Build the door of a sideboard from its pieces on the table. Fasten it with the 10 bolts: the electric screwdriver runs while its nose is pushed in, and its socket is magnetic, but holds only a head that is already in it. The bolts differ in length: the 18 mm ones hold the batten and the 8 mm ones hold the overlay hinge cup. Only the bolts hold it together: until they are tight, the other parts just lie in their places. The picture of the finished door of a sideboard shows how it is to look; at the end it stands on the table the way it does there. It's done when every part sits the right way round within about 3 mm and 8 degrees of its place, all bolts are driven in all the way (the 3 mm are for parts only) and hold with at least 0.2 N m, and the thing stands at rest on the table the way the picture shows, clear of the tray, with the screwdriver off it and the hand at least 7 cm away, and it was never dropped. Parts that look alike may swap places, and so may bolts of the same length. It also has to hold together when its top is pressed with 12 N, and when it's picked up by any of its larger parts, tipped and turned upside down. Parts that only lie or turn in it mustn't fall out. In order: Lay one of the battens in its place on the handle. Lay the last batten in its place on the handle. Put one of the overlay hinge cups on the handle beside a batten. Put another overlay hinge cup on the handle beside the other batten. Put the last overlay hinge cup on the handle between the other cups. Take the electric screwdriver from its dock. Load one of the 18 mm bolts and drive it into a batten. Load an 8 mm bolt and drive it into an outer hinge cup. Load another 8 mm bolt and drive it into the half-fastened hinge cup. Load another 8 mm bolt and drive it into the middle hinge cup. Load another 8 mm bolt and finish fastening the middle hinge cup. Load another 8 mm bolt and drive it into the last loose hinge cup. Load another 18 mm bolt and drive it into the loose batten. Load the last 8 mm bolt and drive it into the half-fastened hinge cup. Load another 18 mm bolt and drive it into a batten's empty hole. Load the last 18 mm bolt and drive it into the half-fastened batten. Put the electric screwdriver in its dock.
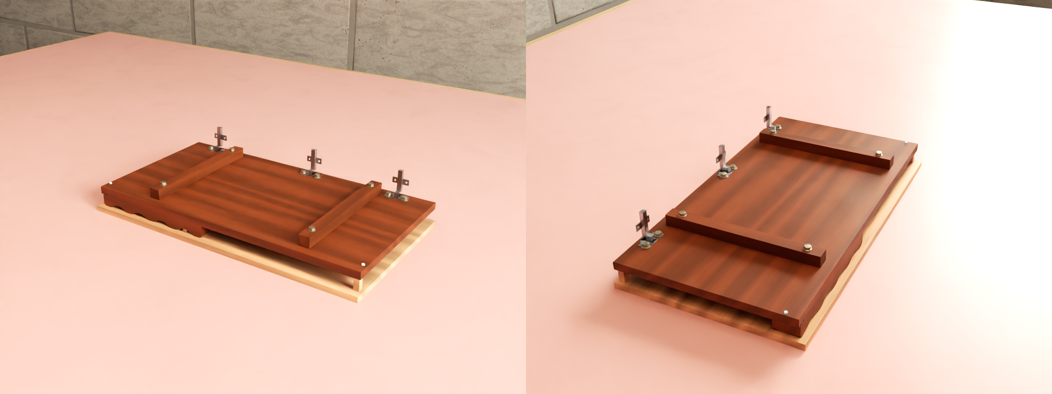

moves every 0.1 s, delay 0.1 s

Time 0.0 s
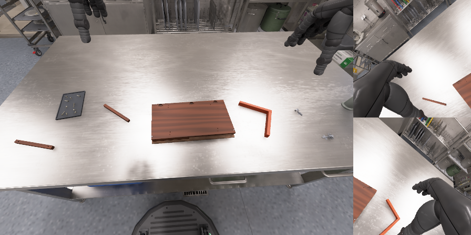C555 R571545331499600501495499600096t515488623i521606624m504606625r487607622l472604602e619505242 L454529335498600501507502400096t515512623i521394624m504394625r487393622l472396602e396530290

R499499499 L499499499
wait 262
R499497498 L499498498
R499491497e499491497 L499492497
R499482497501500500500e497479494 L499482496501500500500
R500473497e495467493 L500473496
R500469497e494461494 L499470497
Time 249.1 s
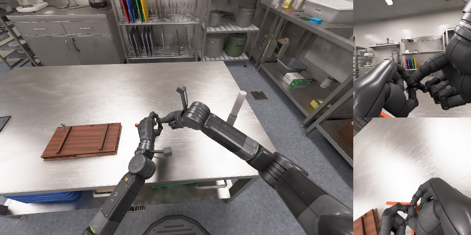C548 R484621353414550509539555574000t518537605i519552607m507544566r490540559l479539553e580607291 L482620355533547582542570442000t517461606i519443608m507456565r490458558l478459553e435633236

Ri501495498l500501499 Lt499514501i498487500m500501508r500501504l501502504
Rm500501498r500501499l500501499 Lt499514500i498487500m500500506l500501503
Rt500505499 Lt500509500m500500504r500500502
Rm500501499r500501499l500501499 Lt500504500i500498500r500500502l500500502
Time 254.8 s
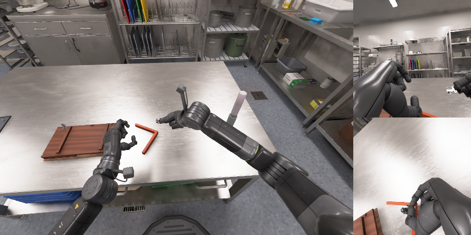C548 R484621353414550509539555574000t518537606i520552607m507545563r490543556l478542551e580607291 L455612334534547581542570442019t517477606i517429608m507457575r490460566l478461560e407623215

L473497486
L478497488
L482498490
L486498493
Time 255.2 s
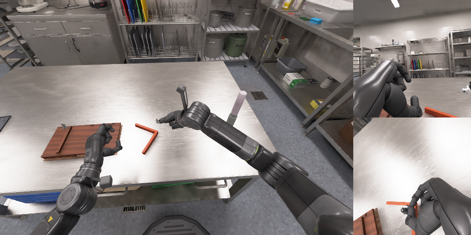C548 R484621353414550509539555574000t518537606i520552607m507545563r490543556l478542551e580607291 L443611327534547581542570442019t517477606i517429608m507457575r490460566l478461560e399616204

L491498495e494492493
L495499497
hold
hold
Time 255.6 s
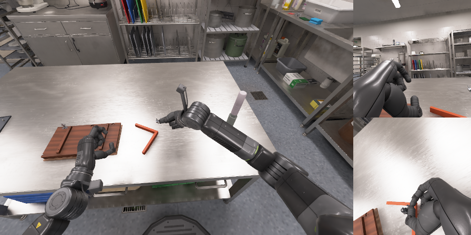C548 R484621353414550509539554574000t518537606i520552607m507545563r490543556l478542551e580607292 L439610325534547582542570442019t517477606i517429608m507457575r490460566l478461560e398614202

Rt501505498 L501499500
hold
hold
B500503500
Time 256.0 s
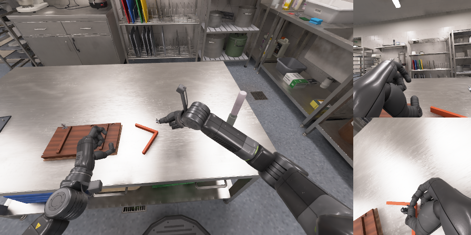C548 R484621353414550509539555574000t518537606i520552607m507545563r490543556l478542551e580607291 L439610325534547582543570442019t517477606i517429608m507457575r490460566l478461560e398614202

B500512500
B500523500
B500533501
B500542501
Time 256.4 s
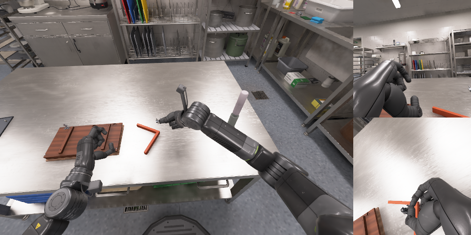C548 R480620354414550509539555574000t518537606i520552607m507545563r490543556l478542551e575606292 L435609326533547582542570442019t517477606i517429608m507457575r490460566l478461560e393613202

B500550501
B500557501
B501561502
B501563502
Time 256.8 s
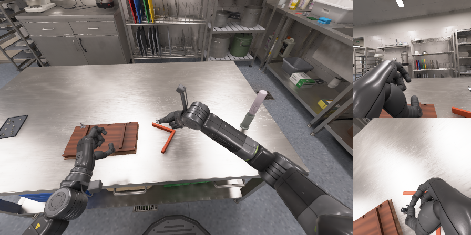C548 R477620353414550510540555574000t518537606i520552607m507545563r490543556l478542551e569607290 L432610326534547581542570442019t517477606i517429608m507457575r490460566l478461560e386614203

B500564501
B500562501
B500558501
B500552501
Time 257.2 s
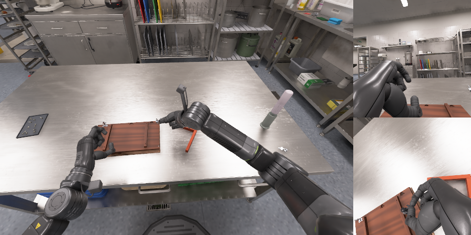C547 R481621357414550509540554574000t518537606i520552607m507545563r490543556l478542551e576608294 L435611329534547581542570442019t517477606i517429608m507457575r490460566l478461560e393614206

B500546501
B501537501
B500527501
B500517500
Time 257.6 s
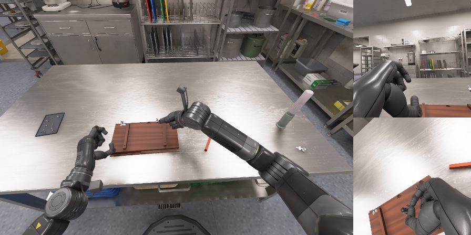C548 R480622355414550510540554574000t518537606i520552607m507545563r490543556l478542551e576609292 L435612327535547581542570442019t517477606i517429608m507457575r490460566l478461560e393615205

hold
hold
hold
hold
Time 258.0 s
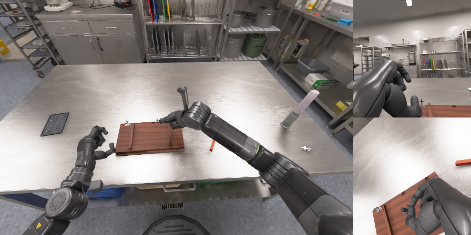C548 R484622352414550509540554574000t518537606i520552607m507545563r490543556l478542551e580609290 L439612324534547581542570442019t517477606i517429608m507457575r490460566l478461560e397615202

hold
hold
Ri501495497
hold
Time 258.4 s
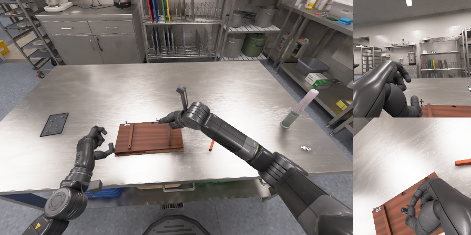C547 R484620355414550511541554573000t518537606i520552607m507545563r490543556l478542551e578606290 L438609328535547581541570441019t517477606i517429608m507457575r490460566l478461560e394613205

hold
hold
Ri500495497
hold
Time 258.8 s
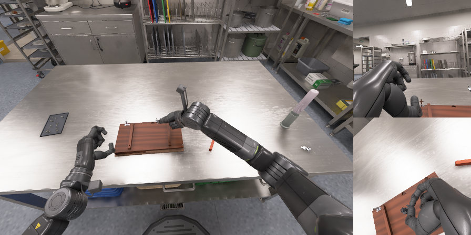C547 R484620355414550511541555573000t518537606i520552607m507545563r490543556l478542551e578606290 L438609328535547581541570441019t517477606i517429608m507457575r490460566l478461560e394613205

hold
hold
hold
hold
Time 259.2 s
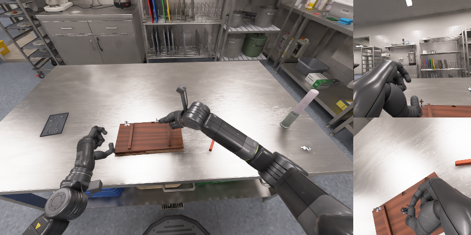C547 R484620355414550511541554573000t518537606i520552607m507545563r490543556l478542551e578606290 L438609328536547581541570441019t517477606i517429608m507457575r490460566l478461560e394613205

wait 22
R501499502501498498500t501504498i501496497
R502499504501497496500
R504500506502495493500
R505501507502493491500
R506501510503491488500i500496498
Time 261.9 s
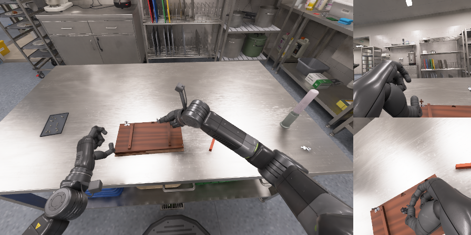C547 R485620356416554508541552575000t518537606i520552607m507545563r490543556l478542551e578605292 L438609328536547581541570441019t517477606i517429608m507457575r490460566l478461560e394613205

R506500511504489486500
R506501512505488484500
R506502511505487484500t500503499
R506502511505488484500
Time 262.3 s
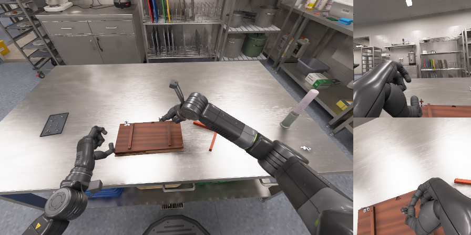C547 R487621359427568500538540583000t518537606i520552607m507545563r490543556l478542551e578599297 L438609328535547581541570441019t517477606i517429608m507457575r490460566l478461560e394613205

R506502511504488484500m500500501l500500501
R506501512504488483500
R507502512505488483500
R506502512505487484500
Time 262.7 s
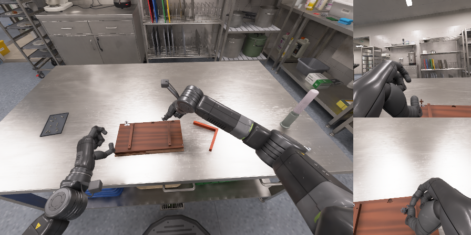C547 R490623363445583494531528591000t518537606i520552607m507545563r490543556l478542551e575592302 L438609327535547581541570441019t517477606i517429608m507457575r490460566l478461560e394613205

R506503512505488484500
R506502512505488484500e491483511
R506503511505488484500
R505502510504488484500
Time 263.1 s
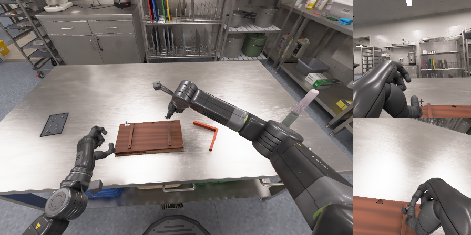C547 R493625368466594492520516597000t518537606i520552607m507545564r490543556l478542551e572586307 L438610327535547581541570441019t517477606i517429608m507457575r490460566l478461560e394613205

R505502510504488485500
R505501509504489486500
R505503508504490488500
R503509506503492490500
